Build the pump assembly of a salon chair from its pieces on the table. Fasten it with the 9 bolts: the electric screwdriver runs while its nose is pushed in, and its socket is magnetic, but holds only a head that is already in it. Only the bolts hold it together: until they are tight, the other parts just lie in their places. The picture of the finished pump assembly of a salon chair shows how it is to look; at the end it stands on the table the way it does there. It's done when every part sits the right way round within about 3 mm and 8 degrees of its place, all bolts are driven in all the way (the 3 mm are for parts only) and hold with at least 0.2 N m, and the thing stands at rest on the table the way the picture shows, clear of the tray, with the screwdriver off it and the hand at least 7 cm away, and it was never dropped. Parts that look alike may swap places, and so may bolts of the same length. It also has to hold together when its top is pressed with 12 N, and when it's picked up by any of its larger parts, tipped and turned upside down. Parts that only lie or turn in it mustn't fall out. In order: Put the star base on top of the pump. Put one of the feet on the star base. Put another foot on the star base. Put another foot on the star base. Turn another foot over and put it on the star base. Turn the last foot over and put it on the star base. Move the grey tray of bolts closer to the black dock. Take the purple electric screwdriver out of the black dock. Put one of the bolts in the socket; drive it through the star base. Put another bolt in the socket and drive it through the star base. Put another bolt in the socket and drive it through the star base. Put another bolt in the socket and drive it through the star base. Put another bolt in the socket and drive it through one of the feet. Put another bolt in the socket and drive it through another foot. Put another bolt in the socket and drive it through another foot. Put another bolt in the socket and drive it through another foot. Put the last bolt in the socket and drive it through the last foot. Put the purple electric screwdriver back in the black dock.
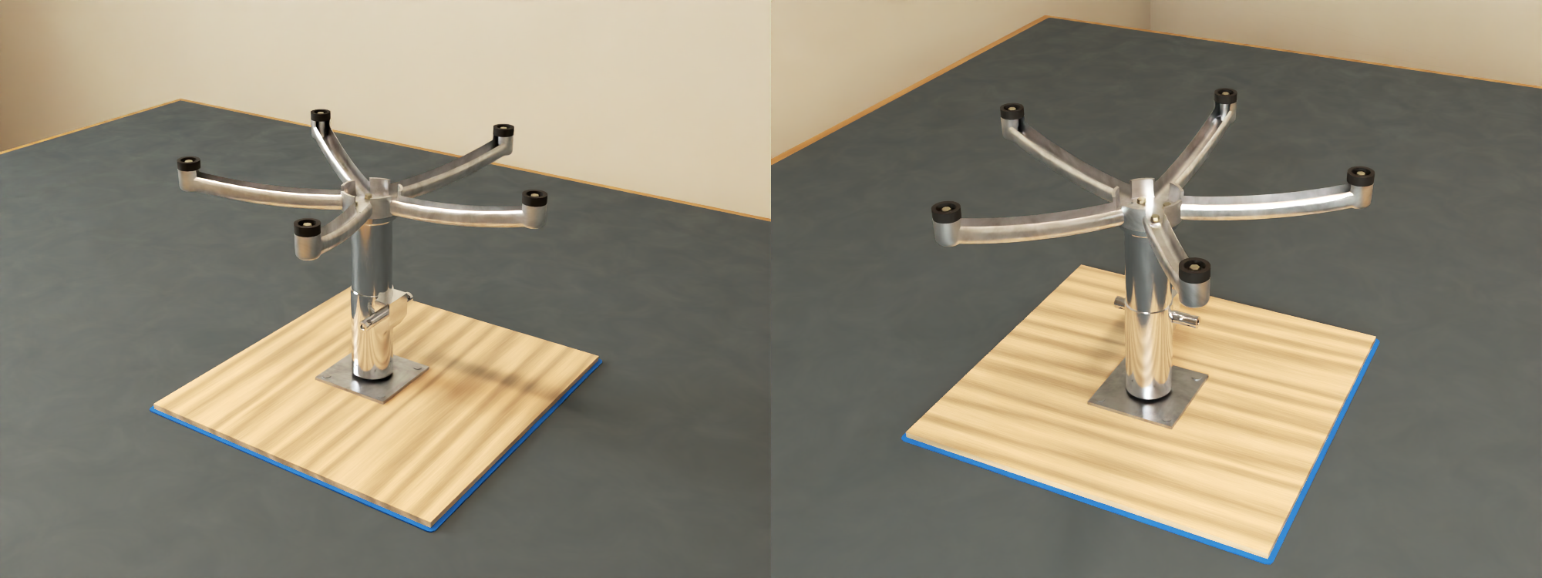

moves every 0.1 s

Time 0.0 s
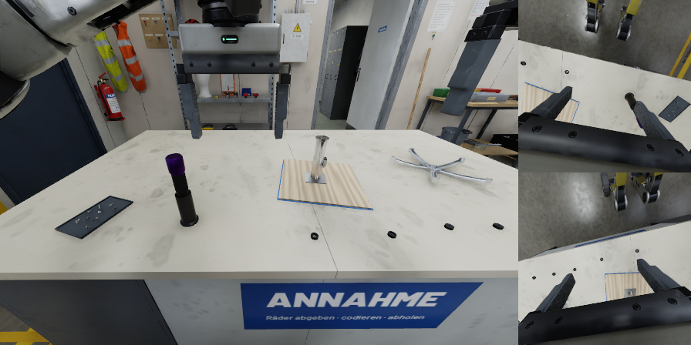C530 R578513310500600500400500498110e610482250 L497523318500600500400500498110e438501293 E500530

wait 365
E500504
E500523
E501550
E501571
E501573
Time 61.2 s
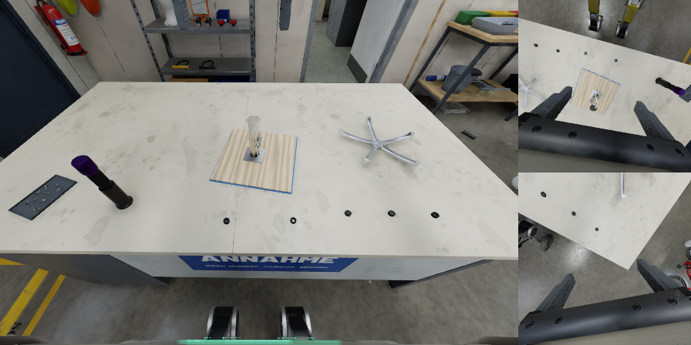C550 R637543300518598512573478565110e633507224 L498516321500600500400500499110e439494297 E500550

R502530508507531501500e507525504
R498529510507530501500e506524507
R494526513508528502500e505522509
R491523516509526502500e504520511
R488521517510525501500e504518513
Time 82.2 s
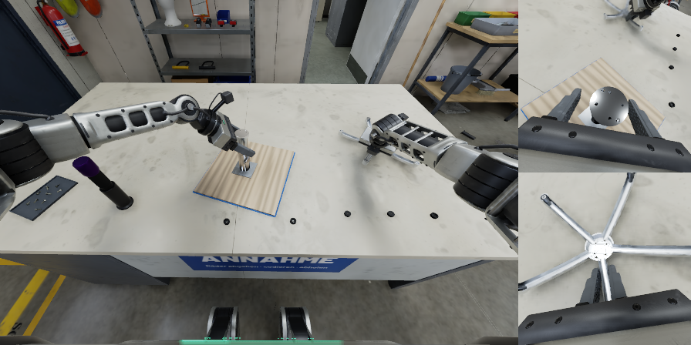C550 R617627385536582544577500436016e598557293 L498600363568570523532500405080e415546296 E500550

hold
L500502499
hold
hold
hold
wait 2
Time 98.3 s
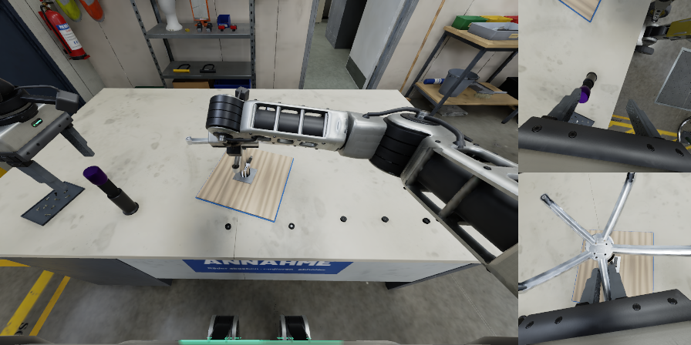C550 R492592351500582558600500500016e563549306 L411574313500600500501500400080e378527249 E500550

R503506497
R500506499
R500504500
R500502500500499500500
R501501501500498500500
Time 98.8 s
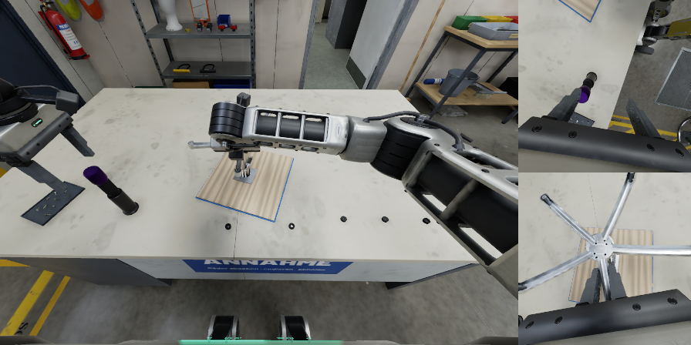C550 R493594350500582557600499501016e563550305 L411574313500600500501500400080e378527249 E500550

R501500502500497500500
R500500501500497500500
R498500500
R498501498500502501500
R498501498500504501500
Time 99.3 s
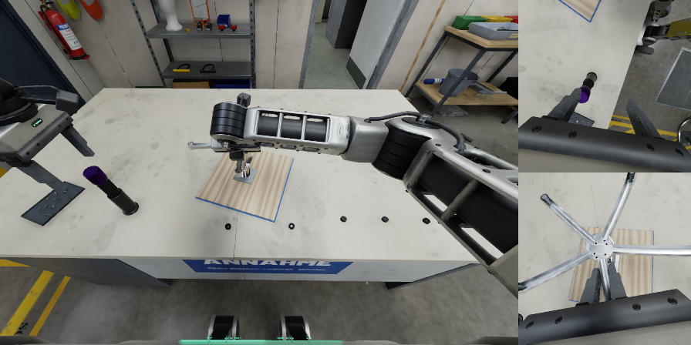C550 R493594350500582558600500501016e564550305 L411574313500600500501500400080e378527249 E500550

R500501499500505500500
R501500500500504500500
R501500501
R501501502499499500500
R501501501499498500500
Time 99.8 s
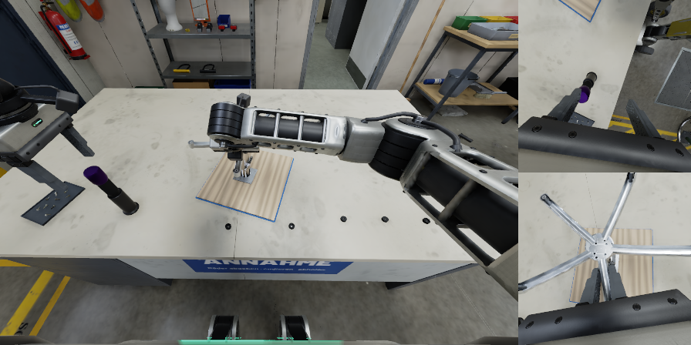C550 R492594350501582557600500499016e563551305 L411574313500600500501500400080e378527249 E500550

R501502500500498500520
hold
hold
hold
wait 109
R500498500 L501500500500499500500
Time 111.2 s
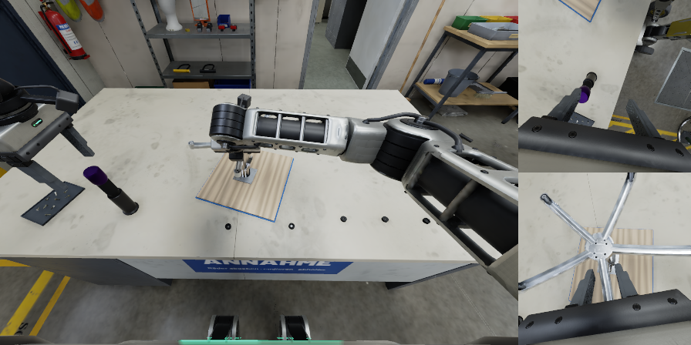C550 R493595350500582557600500500036e564551305 L411574313500600500501500400080e378527249 E500550

R500488500 L510506499502494500500
R501477500 L521513498503487500500
R508470498499501500500 L531520497504481499500
R518470495498503500500 L539524496506476498460
R532485492498505501500 L543526496506473498460e504500515
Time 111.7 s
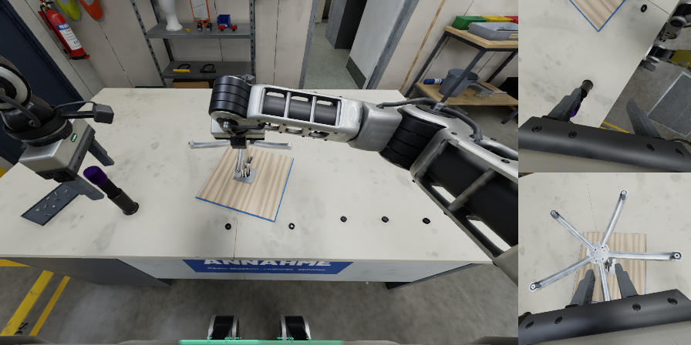C550 R496583349501583556600500498036e567545306 L424582312500600507528506404075e379528251 E500550

R543503489497507502503 L545527497506473497460
R548512488496508502500 L545527497506473496490
R549514487496508502496 L544527496506473495500e512507530
R548513487497508502500 L543526497506473495500
R548514488497508501500 L543525497506473495500
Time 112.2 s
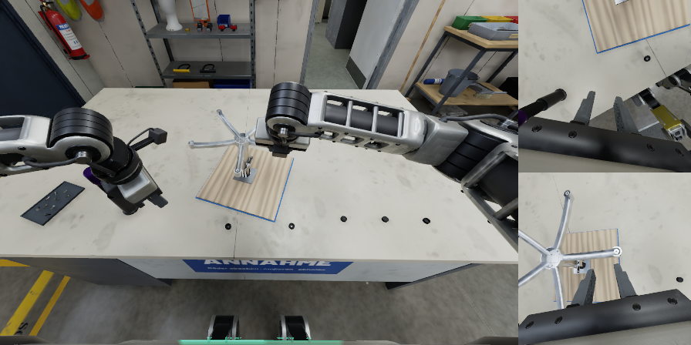C550 R522587342505586551599504484034e589549300 L448597310501598518572512432034e385531267 E500550

R548514488496508501500 L543525496506473493500
R548514487496508501500 L543526495506473493500
R548514487497508501500e538498474 L543526495506473492500
R549514487497508501500 L542526496506474492500e535529529
R549513487497508501500 L537525497505477492500
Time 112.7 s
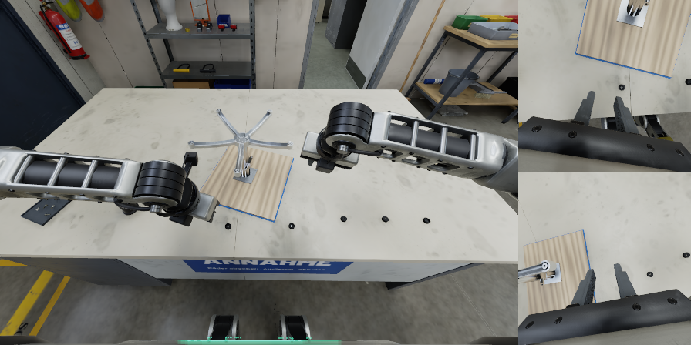C550 R549595336510589544595505469034e611550286 L472612308502595530597506476034e401545286 E500550

R548513488497508501500 L530525497504482493500
R548513487497508501500 L518526498503489496500
R549512487497509501500 L507525499502495498500
R549512487498509500500 L502520500
R548513488498508500500 L500514500500500500500
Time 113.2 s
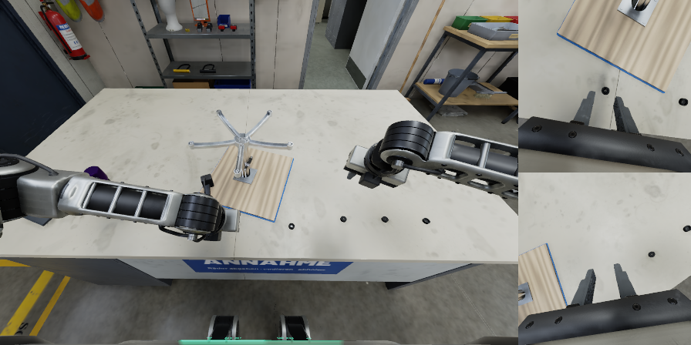C550 R576602329515591538588504454034e627546267 L481625307502594535600500495034e410557288 E500550

R547513487497508501500 L500507500
R548512487497508501500
R548511487498508500500
R548512487498509500500
R549513487498509500500
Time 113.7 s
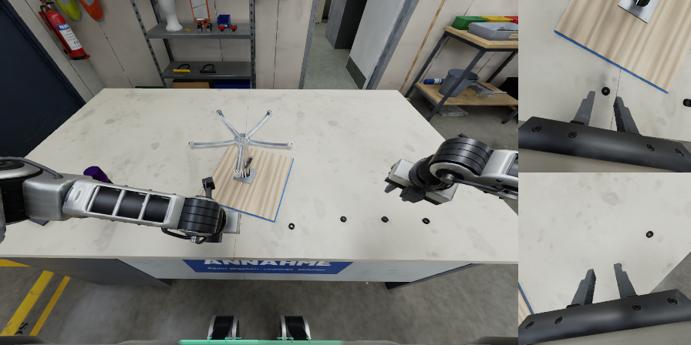C550 R603609322520593531580503440034e634539250 L481627307502594535600500495034e410558288 E500550

R549513487498508500500
R548513487498508500500
R547513487498508500500
R542515489498508499500
R535516492499506499500
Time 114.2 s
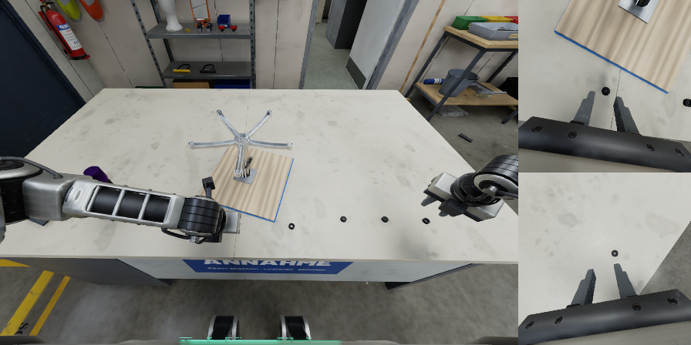C550 R628617315524594524570500428034e636533241 L481627307502594535600500495034e410558288 E500550

R522520495499504500500
R510523497
R502521499
R500514500
R499507500
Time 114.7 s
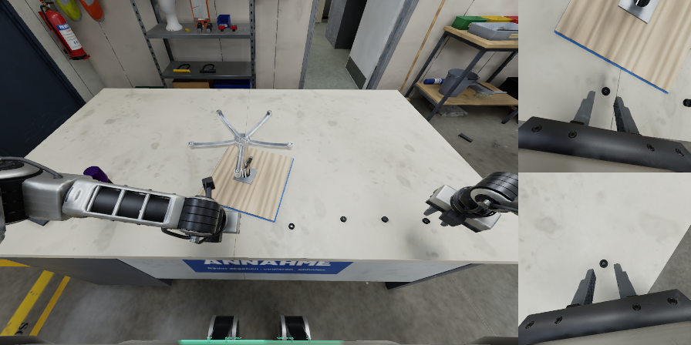C550 R635627314525594522567500426034e636536243 L481627307502594535600500495034e410558288 E500550

hold
hold
hold
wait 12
R503506503 L501506505
R507514508 L502513511e505502504
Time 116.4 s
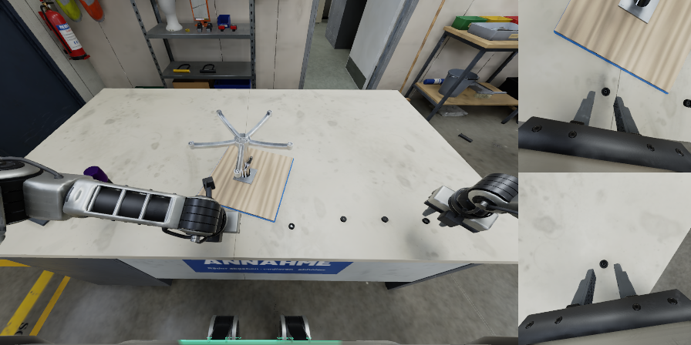C550 R635628314525594523567500426034e636537244 L482628308502594535600500495034e411558288 E500550

R507517509 L503516511
R505515506e498507510 L502514508
R503512503 L500512503
R501509502 L500511501
R500507499 L501507500
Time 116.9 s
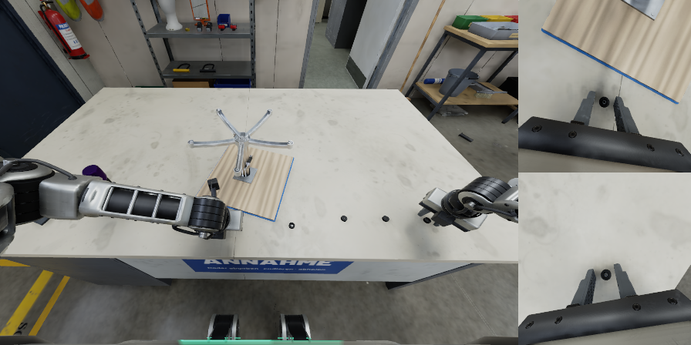C550 R637635317525594522567500426034e635540248 L482634312502594535600500495034e413560289 E500550

hold
hold
R501501499500500500467 L500501500500500500466
hold
hold
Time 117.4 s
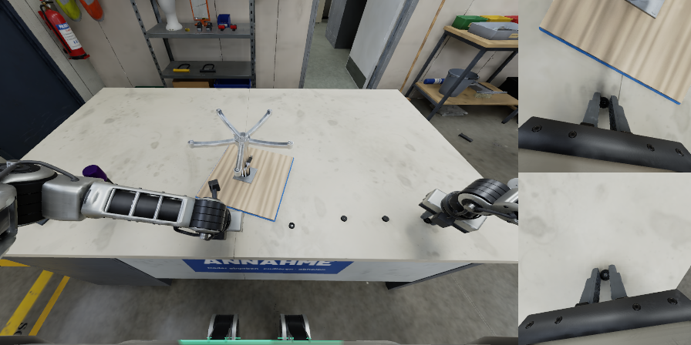C550 R638635317525594523567500426017e635540248 L482635312502594535600500495017e413560289 E500550

hold
hold
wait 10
R499498500
R499487500
R496473502499497500500
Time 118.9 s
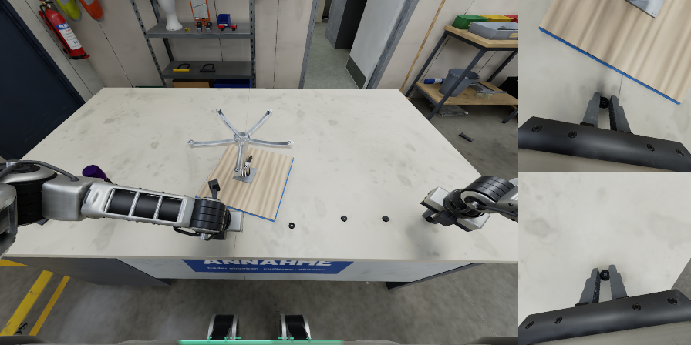C550 R637631317525594523568500426017e635539247 L482635312502594535600500495017e413560289 E500550

R485466506496490500500
R473466509493482500500
R463471512491474500500
R458476514490470501500
R455479515491469502500
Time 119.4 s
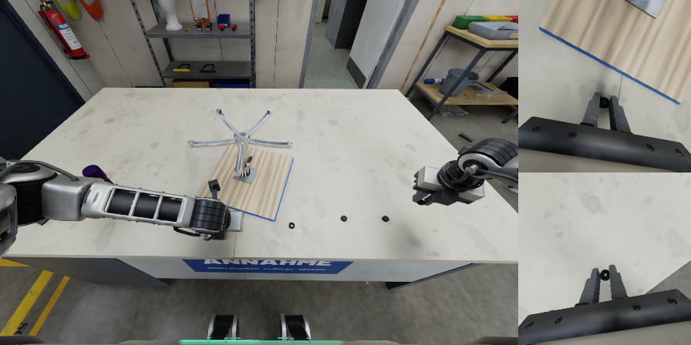C550 R619615323516597518592492462017e635537249 L482635312502594535600500495017e413560289 E500550

R454479514492469502500
R454479514493468502500
R454479515493468503500
R455479516494468503500
R455479515495468503500
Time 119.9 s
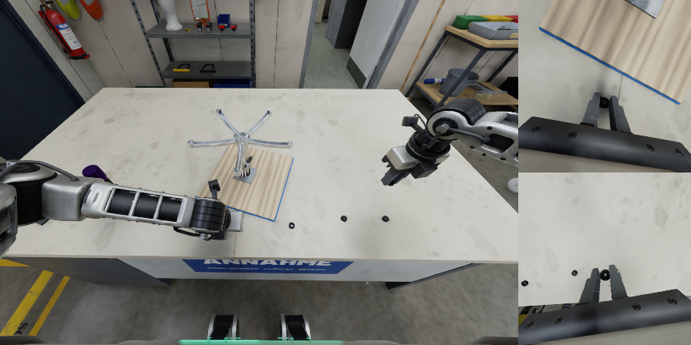C550 R594603331502599510597495523017e630541262 L482635312502594535600500495017e413560289 E500550

R455479514496468504500e486500529
R456480514497468505500
R455480515498468505500
R455479516499468506500
R455479516500468506500
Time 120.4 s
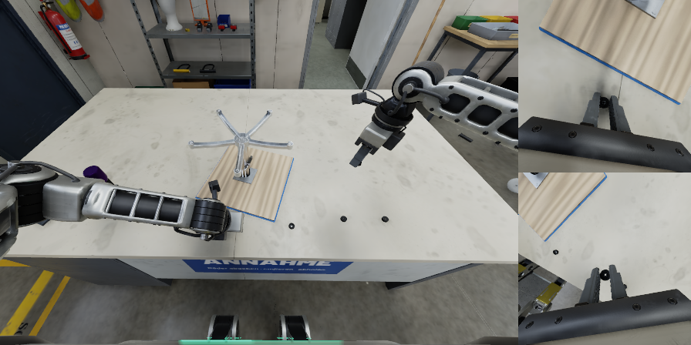C550 R569592339488599503565505575017e621542279 L482636312502594535600500495017e413561289 E500550

R456479515501468507500
R456478515502468507500
R455479515502469507500
R454478515503469508500
R456478515504469508500
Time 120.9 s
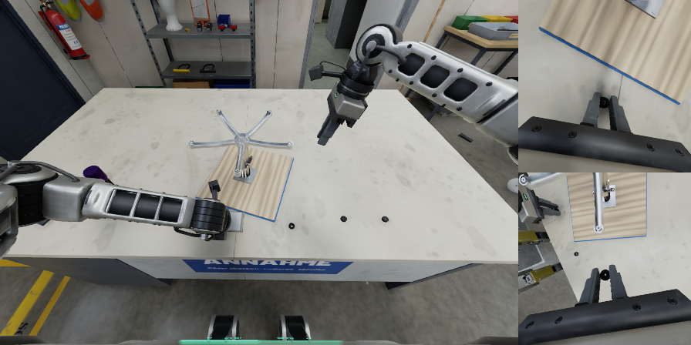C550 R544580347475597495509507599017e605540294 L482636312502594535600500495017e413561289 E500550

R460480514505472508500
R465485511505476507500
R474496508504482506500
R483506506503489504500
R493511503501495502500
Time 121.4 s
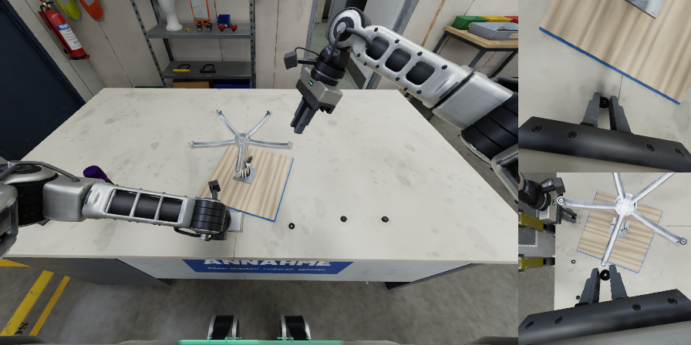C550 R529577351467594491474500597017e592539301 L482636312502594535600500495017e413560289 E500550

R499510501
R500506500
hold
hold
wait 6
R500501500
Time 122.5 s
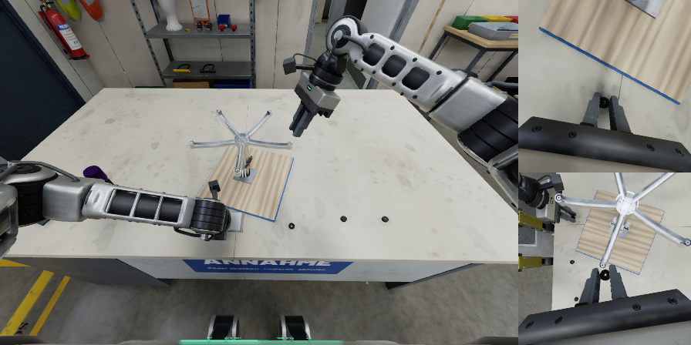C550 R529579351467594491474500597017e592540301 L482636312502594535600500495017e413560289 E500550

R496506498
R492513496
R492514497
R495511498
R498509498
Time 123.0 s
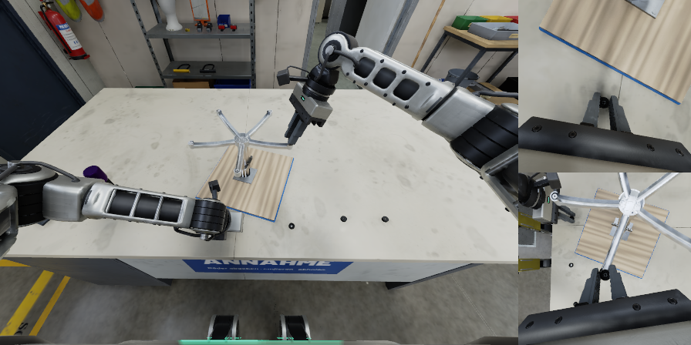C550 R526585350467594491474500597017e591543301 L482636312502594535600500495017e413560289 E500550

R499507499500500500515
hold
hold
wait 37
R500498500 L500498500
R500488500 L500487501
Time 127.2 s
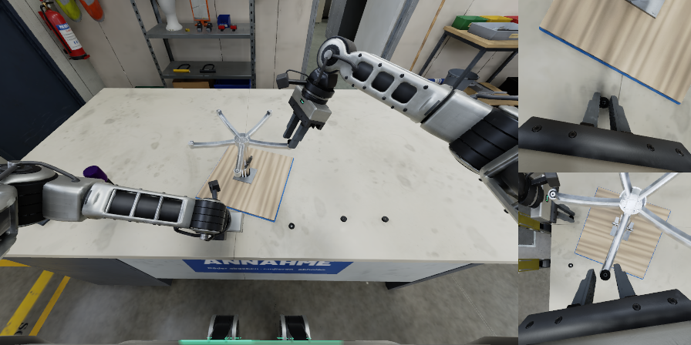C550 R526586350467594491474500597032e591544301 L482636311502594535600500495017e413560289 E500550

R500478498501498500505 L499474503
R501483490504488498500 L495463508500501500500
R502498480508478496500 L490457515499502500500e486471503
R503517473511471495497 L486457521499503500500
R504532469511466495500 L483459525500504500500
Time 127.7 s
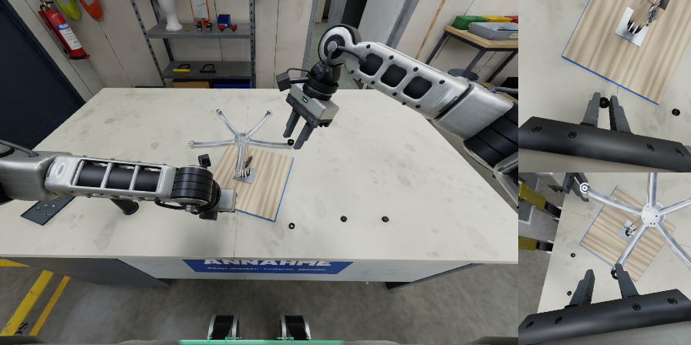C550 R527583342474596493447492584034e595542299 L478616318503594534600500492017e407548290 E500550

R504537468510464495500 L482461527500505500500
R503537468509464494500 L481461528500505500500
R502537467508464493500 L481461528500504500500
R503538467507464493500 L481461528500504500500e490476494
R503537468505465493500e503509495 L482460528500505500500
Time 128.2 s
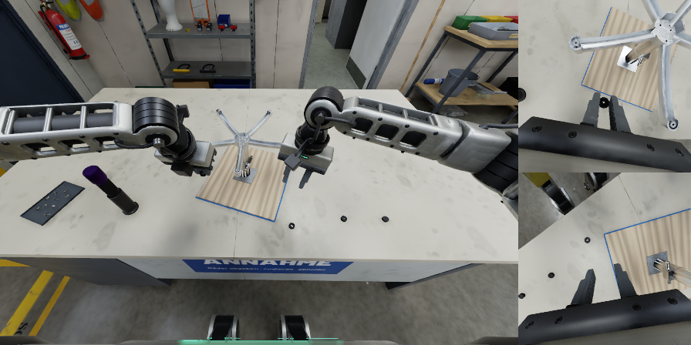C550 R529603324489599497405490528034e600549295 L468593333506594534599500483017e398534285 E500550

R503535469504466493500 L482460527500505500500
R502533473503470494500 L483463525500504501500
R502532479502477495500 L485469523500503501500
R502529488501486497500 L488481519501503500500
R501525495500494499500 L491494513501502500500
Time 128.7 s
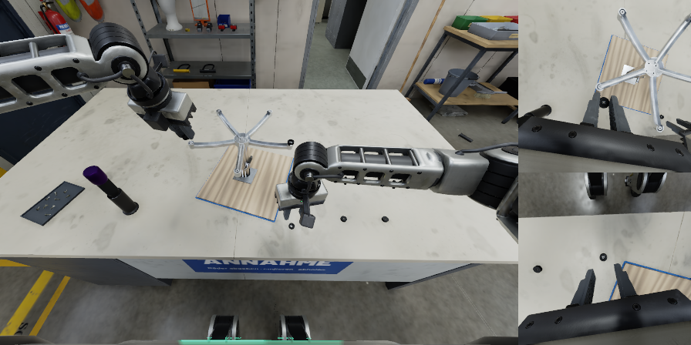C550 R530622311500600500402500480034e599555293 L459576346509594533597500475017e397527284 E500550

R500520499 L495505507500501500500
R500513500 L499510502
R501507500 L500508500
hold
hold
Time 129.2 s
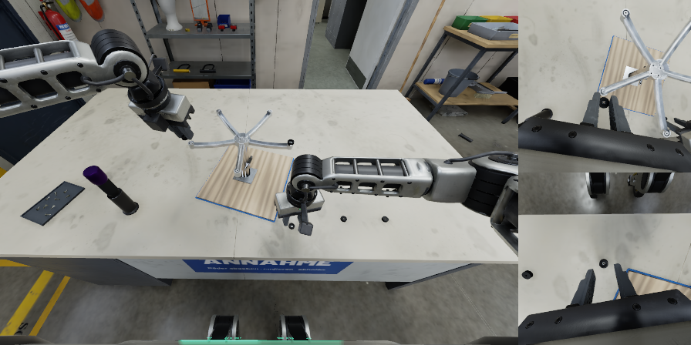C550 R530628311500600500402500478034e598558292 L458579347509594533597500474017e397528284 E500550

L500500500
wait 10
R500501500 L500501501
R501508499 L501506506
R501516499 L502512511
R501517499 L502514510
R500514499 L501511506
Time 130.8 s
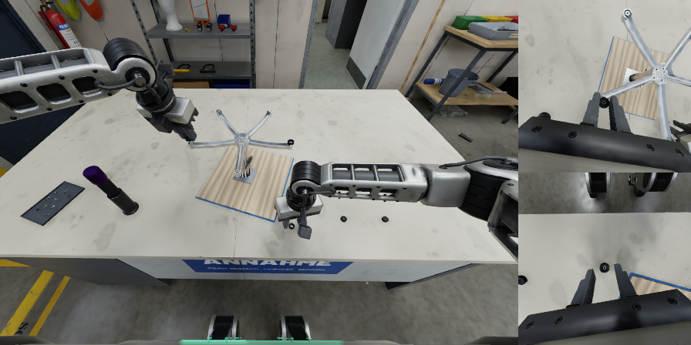C550 R531633311500600500402500479034e598560291 L458583351509594533597500474017e398530286 E500550

R500511499 L500508503
R500509500 L500506501
R500505501 L500504500
hold
hold
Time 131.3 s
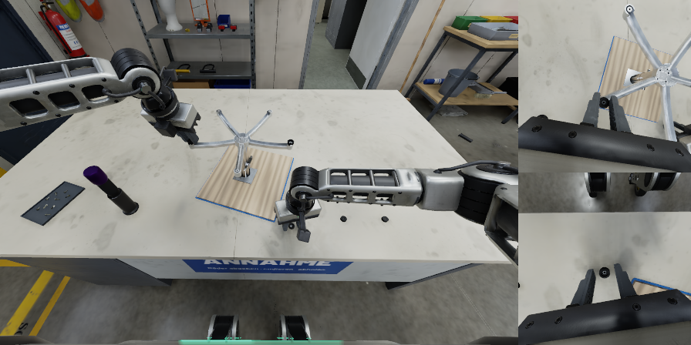C550 R531637311500600500402500478034e597561291 L458586352509594533597500474017e399531286 E500550

R500502500500500500466 L500500500500500500515
hold
hold
hold
hold
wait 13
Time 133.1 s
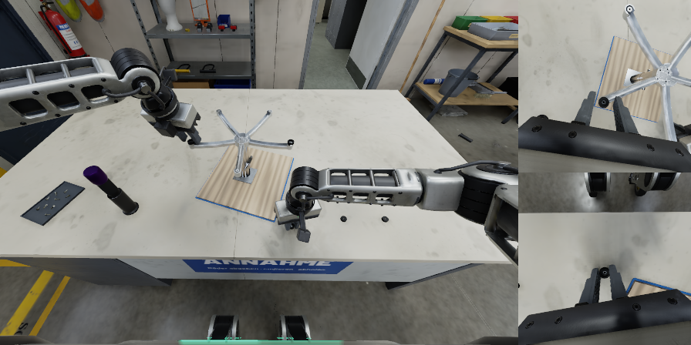C550 R531637311500600500402500478017e597561291 L458586351509594533597500474032e399531286 E500550

R500497501
R500485501
R497471502501499500500
R490460503500496500500
R482456506500493500500
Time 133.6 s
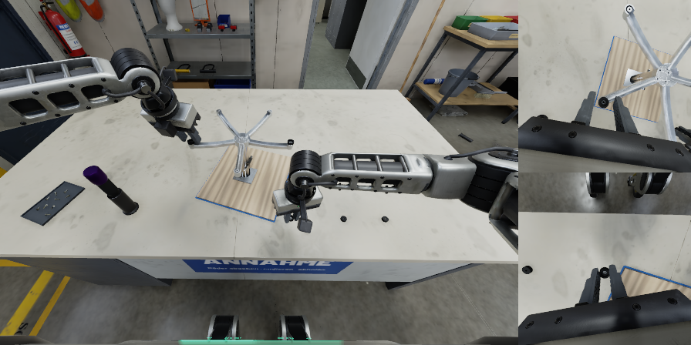C550 R528623312500600501403500474017e597557293 L458586351509594533597500474032e399531286 E500550

R475457509500489500500
R472460511500488500500
R471461511499488500500
R470461511500487500500
R470460512500487500500
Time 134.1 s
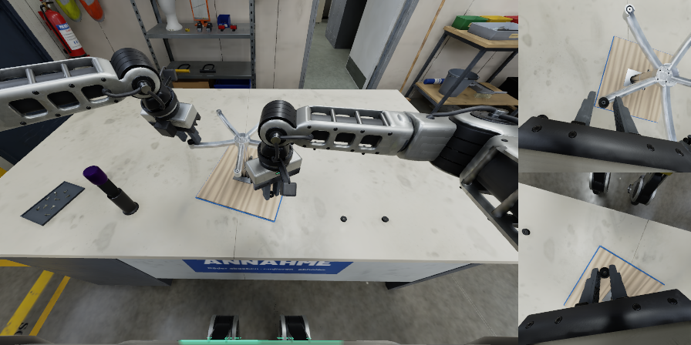C550 R512600317500600500412500452017e585546303 L458586351509594533597500474032e399531286 E500550

R470460512500487500500
R470460511500488500500
R471462511500488500500
R473465511500489500500
R477472510501490500500
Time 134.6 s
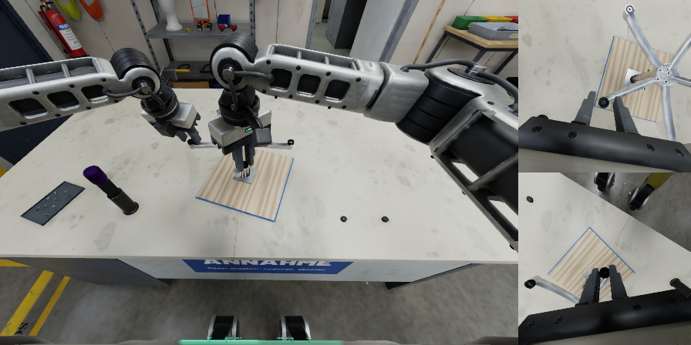C550 R496580324500600500425500434017e568534308 L458586351509594533597500474032e399531286 E500550

R482485507501492500500
R488498504500495500500
R494507502
R498509501
hold
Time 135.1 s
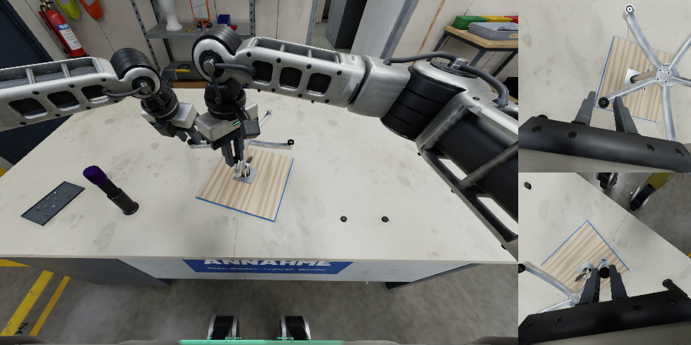C550 R492580325500600500429500429017e561533308 L458586351509594533597500474032e399531286 E500550

hold
hold
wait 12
R501502500
R502508499
R502514498
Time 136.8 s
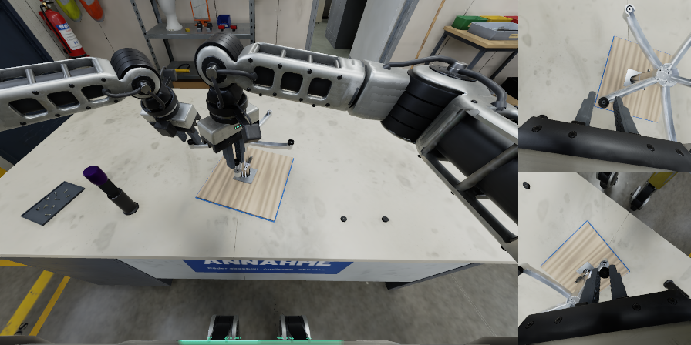C550 R492582325500600500429500429017e562534308 L458586351509594533597500474032e399531286 E500550

R502513498
R501510499
R501507499
R500505500500500500515
hold
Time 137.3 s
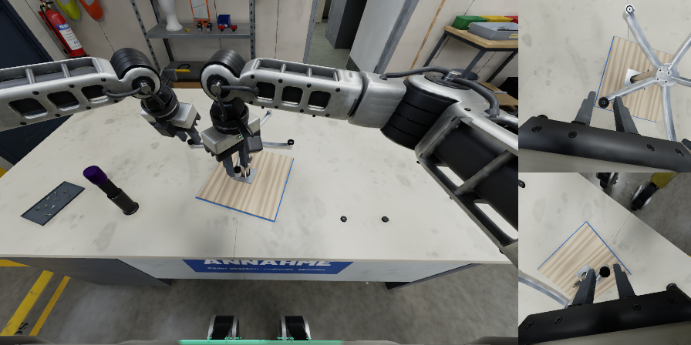C550 R493587324500600500429500429032e563536308 L458586351509594533597500474032e399531286 E500550

R500501500
hold
hold
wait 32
R500495500
R500484500
